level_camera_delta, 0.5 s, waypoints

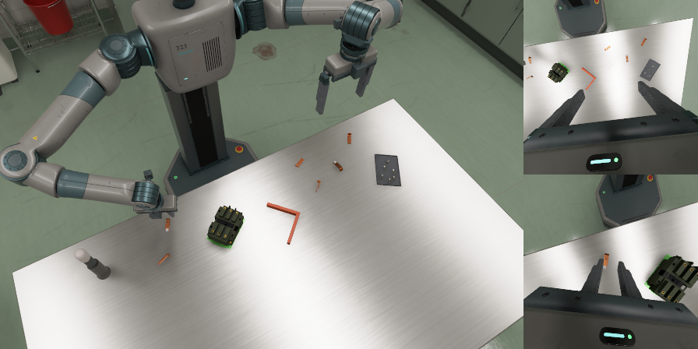R -337 1191 564, -2 97 23, 100 0 6, 34. L 227 789 731, 0 100 0, 88 0 48, 128. Base. Camera 1293, 0 85 52, 100 0 0

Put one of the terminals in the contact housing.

R485557499503506500503 L500500500 B500500500
